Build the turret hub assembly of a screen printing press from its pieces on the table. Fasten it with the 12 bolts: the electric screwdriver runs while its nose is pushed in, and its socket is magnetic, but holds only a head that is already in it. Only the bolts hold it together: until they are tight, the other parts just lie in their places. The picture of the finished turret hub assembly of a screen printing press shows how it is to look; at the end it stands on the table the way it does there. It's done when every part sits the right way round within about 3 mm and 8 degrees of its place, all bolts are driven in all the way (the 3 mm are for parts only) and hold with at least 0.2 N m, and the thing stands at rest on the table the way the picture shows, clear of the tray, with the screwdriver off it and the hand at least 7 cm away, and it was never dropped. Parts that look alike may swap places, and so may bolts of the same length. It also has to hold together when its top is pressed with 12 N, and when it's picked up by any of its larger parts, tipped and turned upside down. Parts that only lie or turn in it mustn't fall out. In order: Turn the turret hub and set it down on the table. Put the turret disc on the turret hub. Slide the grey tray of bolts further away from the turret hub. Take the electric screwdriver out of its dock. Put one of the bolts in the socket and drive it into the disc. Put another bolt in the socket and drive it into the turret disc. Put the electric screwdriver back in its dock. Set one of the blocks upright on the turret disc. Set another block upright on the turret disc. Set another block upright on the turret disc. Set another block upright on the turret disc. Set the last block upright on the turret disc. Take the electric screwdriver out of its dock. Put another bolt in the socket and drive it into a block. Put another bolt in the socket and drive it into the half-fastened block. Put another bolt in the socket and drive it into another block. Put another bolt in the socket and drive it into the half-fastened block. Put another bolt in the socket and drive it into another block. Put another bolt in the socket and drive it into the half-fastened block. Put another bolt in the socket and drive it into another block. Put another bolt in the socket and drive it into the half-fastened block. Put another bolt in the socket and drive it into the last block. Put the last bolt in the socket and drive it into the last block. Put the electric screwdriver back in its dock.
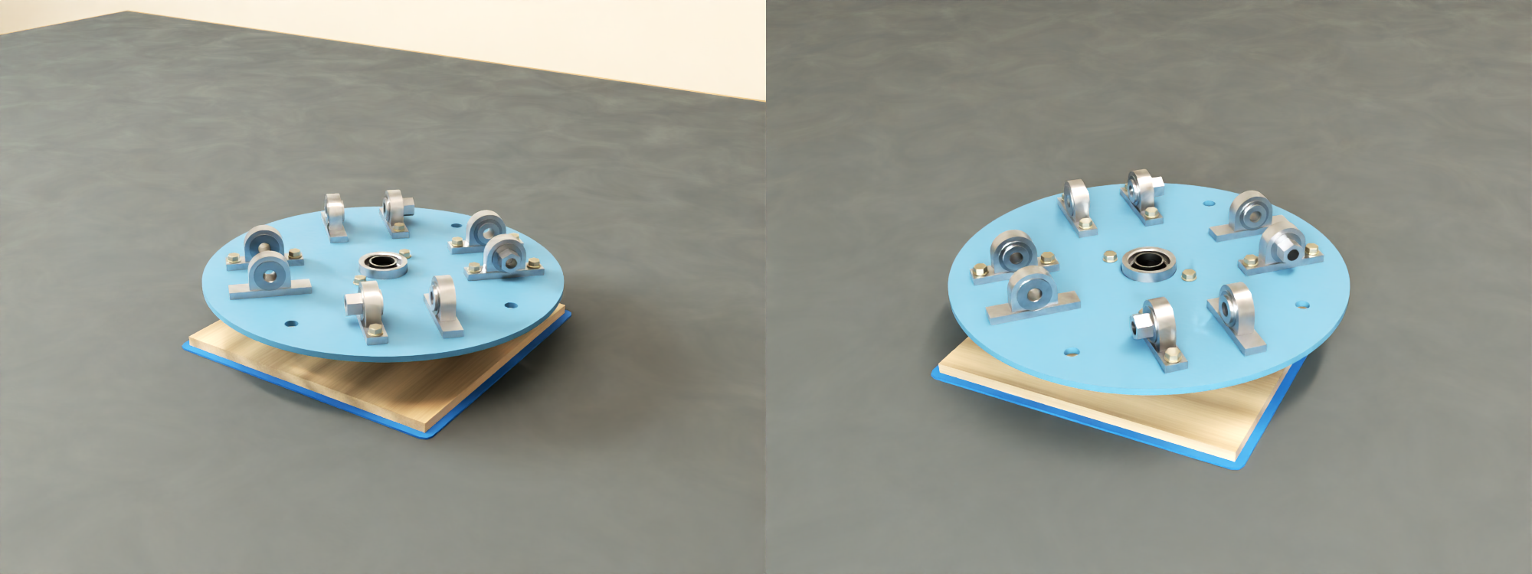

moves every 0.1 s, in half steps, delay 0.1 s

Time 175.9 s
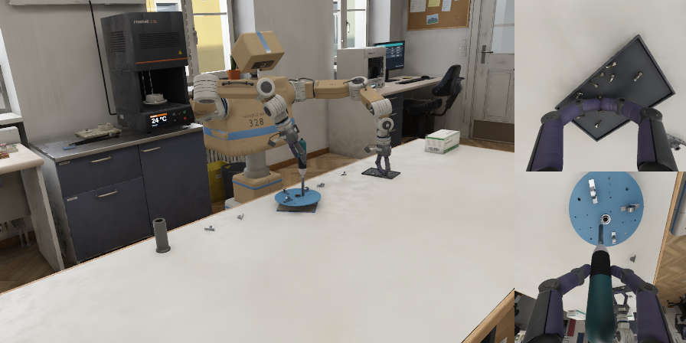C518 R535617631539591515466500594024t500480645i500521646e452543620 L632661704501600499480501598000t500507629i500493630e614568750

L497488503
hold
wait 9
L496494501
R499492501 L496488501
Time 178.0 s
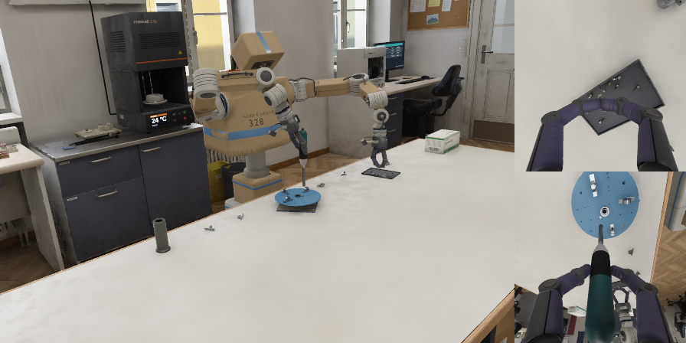C518 R537607633539591515466500594024t500480645i500521646e453538623 L626653701499599487469512594000t500507629i500493630e617566760

R538470535 L468490483481484506500
R542476540 L470490482480486508500
R545480546 L467490482480486508500
R544486544501502499500 L467490485480486508500
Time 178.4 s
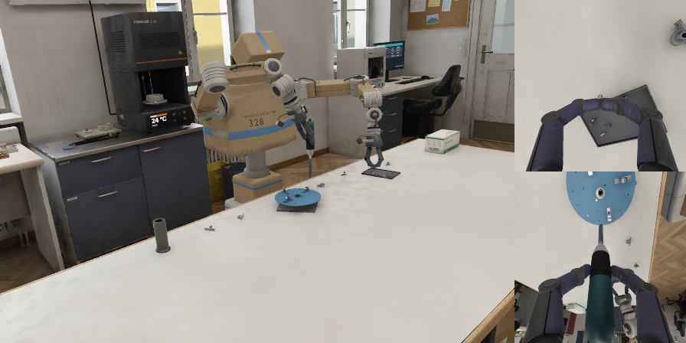C518 R545600639539591515466500594024t500480645i500521646e461534627 L619651696497596472458524587000t500507629i500493630e618568767

R542488540 L467490485481486509500
R544488538 L467492485481484509500
R538488533 L467494485481486509500e501510521
R530488527 L467492485481486509500
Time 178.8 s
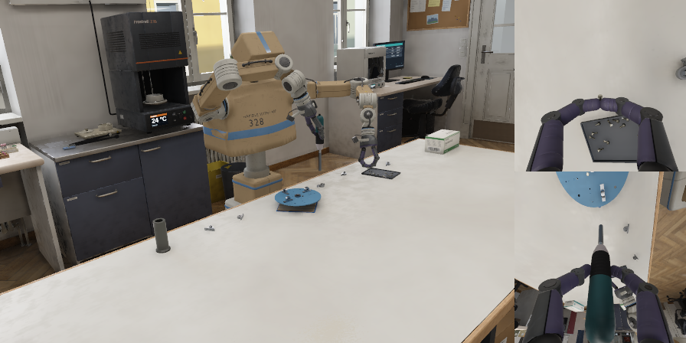C518 R556598648539591515467499594024t500480645i500521646e472533633 L612649692495591459446532578000t500507629i500494630e619571773

R522488521 L467492485481486509500
R514492515 L468494483480488511500
R507492507 L469492485480488511500
R503494506 L468492483481486512500
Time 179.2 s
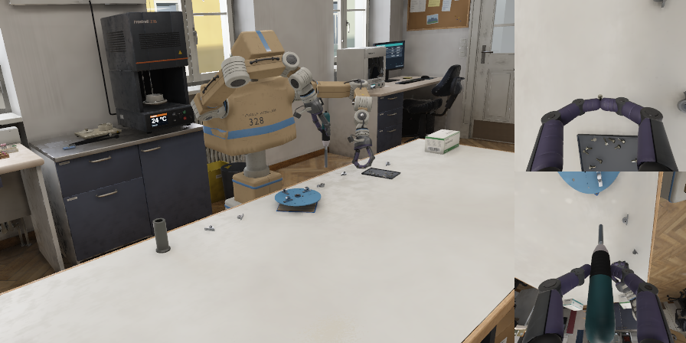C518 R562597653539591515467499594024t500480645i500521646e478532637 L606648688494584446437538567000t500507629i500494630e619574778

L468490483481488512500
L468490483481488512500
L467490485481488512500
L467492485481488512500
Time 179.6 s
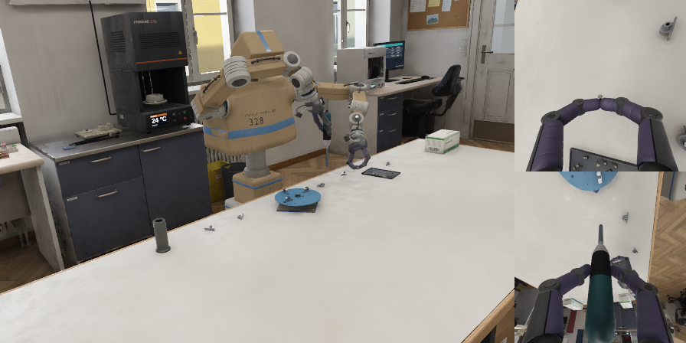C518 R563596654540591515467499594024t500480645i500521646e478532638 L599647684493575435427541555000t500507629i500494630e618578781

L467492485480490513500
L465492483481490515500
L467492482481490515500
L465492480480492513500
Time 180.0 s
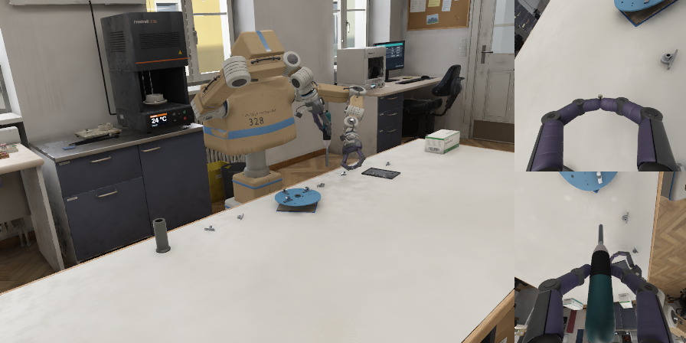C518 R563596654540591515467499594024t500480645i500521646e478532638 L593645680492565424419539543000t500507629i500494630e617583784

L467492482480492513500e496526498
L468494483481492515500
L470492482482492516500
L470492482482492516500
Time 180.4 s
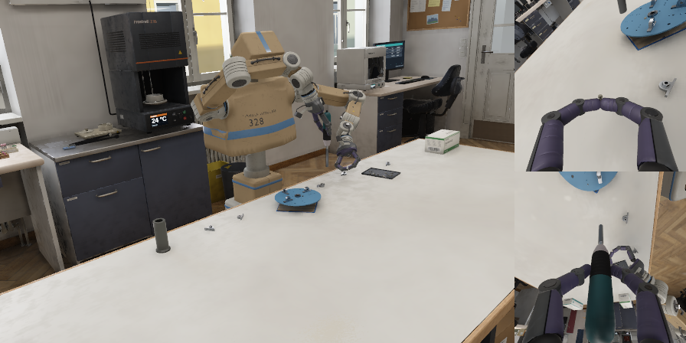C518 R563597654540591515467499594024t500480645i500521646e478532638 L586644675490553416412535532000t500507629i500494630e616589784

L467492482481492515500
L467494482480492516500
L467494482481494518500
L468494483481494518500t500498499i500504498
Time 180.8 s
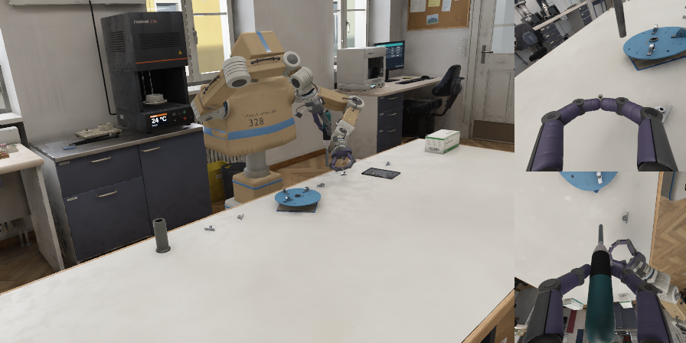C518 R563596654540591515467499594024t500480645i500521646e478532638 L580642671490540409407528522000t500507629i500494630e614597782

L468494483481496515500
L467492482481496515500
L467492482481494518500
L468492483481496518500t500497499
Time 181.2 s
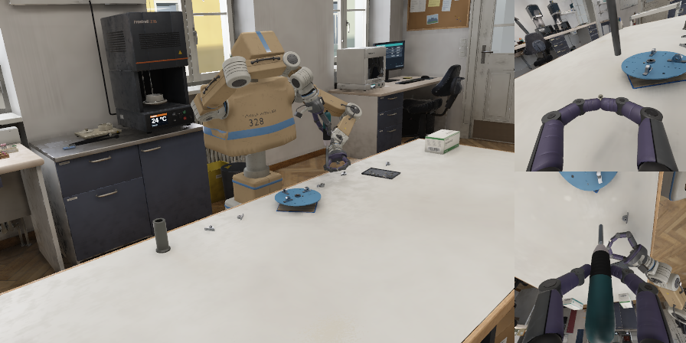C518 R563596654540591515467499594024t500480645i500521646e478532638 L574641667489526404403518516000t500507629i500494630e609606780

L468494483481496518500e477538478
L465494483482498516500
L465494480484498515500
L470496476485498514500i500505497
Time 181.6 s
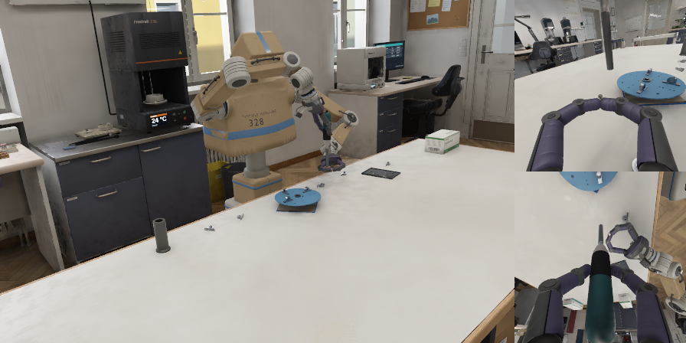C518 R563597654540591515467499594024t500480645i500521646e478532638 L567640663489511401401507512000t500507630i500494630e604614776

L476496474488498511500
L481496474491498508500
L487496477494500505500
L491496481497500503500
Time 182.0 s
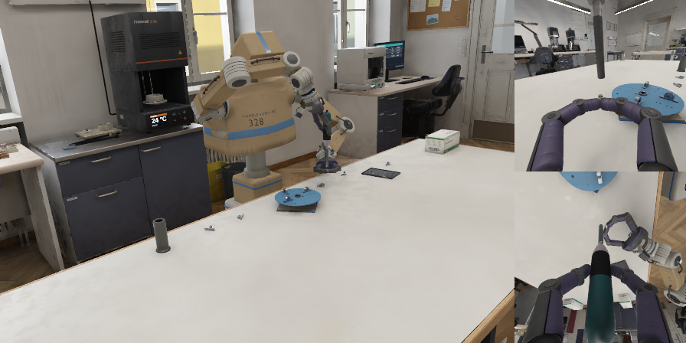C518 R562596654540591515467499594024t500480645i500521646e478532638 L563639658490501401401500510000t500507630i500494630e599621771

L495498486
L498498491
hold
hold
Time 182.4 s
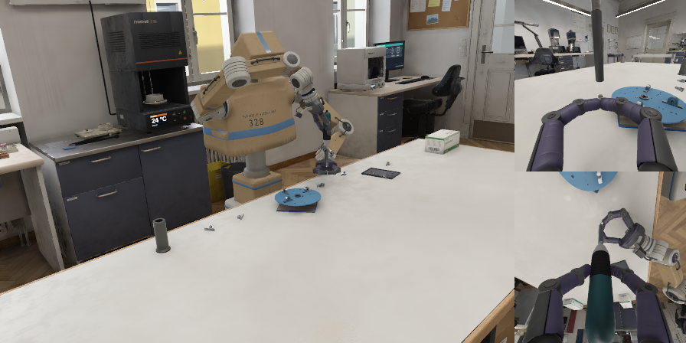C518 R562596654540591515467499594024t500480645i500521646e478532638 L562639654490500401401499510000t500507630i500494630e597622768

hold
hold
hold
hold
hold
hold
L497498500
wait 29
L497492500500500497500
L496484498499500493500
L496480498498500486500
